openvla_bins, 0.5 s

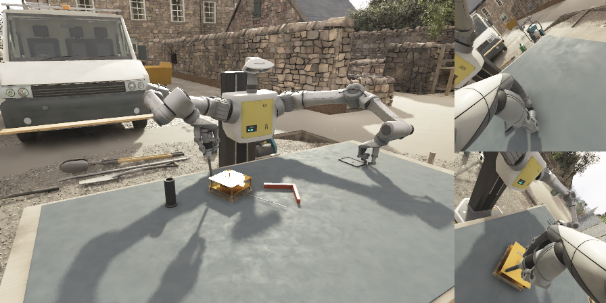R -72 -5 1104, 15 97 21, 73 -25 64, 20, tips 15 27 133, 27 64 136, 7 62 134, -11 47 60. L 715 60 1437, 0 94 34, 41 31 -86, 1, tips 18 -38 123, 19 -63 124, 7 -47 80, -11 -44 71. Base. Camera 549, -1 -94 -33

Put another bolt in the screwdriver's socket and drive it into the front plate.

126 129 128 128 128 128 10 128 128 128 128 128 128 128 128 128 128 128 128 128 128 128 128 128 128 5 128 128 128 128 128 128 128 128 128 128 128 128 128 128 128
